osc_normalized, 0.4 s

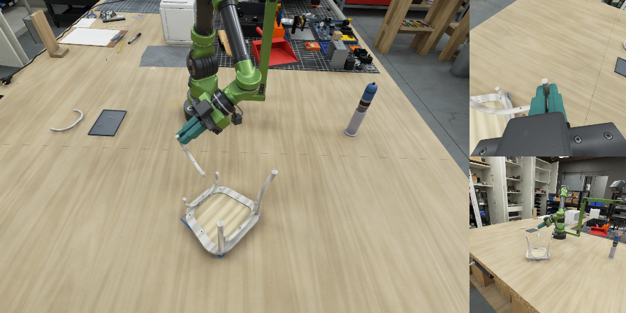R 344 -17 191, 32 -74 -59, -80 -55 25, 8. Camera 835 110 656, -68 1 -73, -2 100 3

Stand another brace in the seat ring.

[0.081, 0.398, 0.137, -0.046, -0.399, 0.201, 1.00]
